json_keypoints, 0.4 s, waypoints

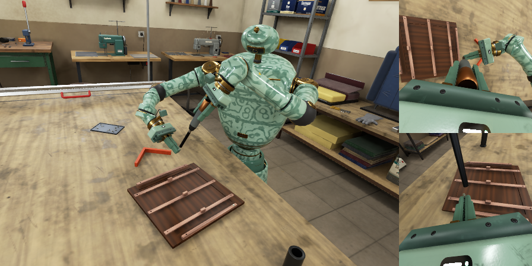R 606 -148 102, 17 85 -49, 98 -11 15, 2. L 601 -63 278, 25 -50 -83, -63 -73 26, 30. Base. Camera 1309 275 598, -81 -38 -45, -46 89 8
{"right": {"points": [586.0, -250.5, 161.7, 595.7, -147.0, 100.9, 617.0, -149.3, 104.1]}, "left": {"points": [571.0, -2.1, 376.7, 585.4, -81.1, 284.1, 617.0, -44.2, 271.2]}, "base": [0.0, 0.0, 0.000]}

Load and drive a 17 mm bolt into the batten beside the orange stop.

{"right": {"points": [585.8, -250.5, 161.8, 596.4, -147.0, 101.1, 616.0, -149.2, 104.1]}, "left": {"points": [564.7, -5.9, 366.6, 588.6, -74.0, 270.2, 601.3, -59.1, 265.0]}}
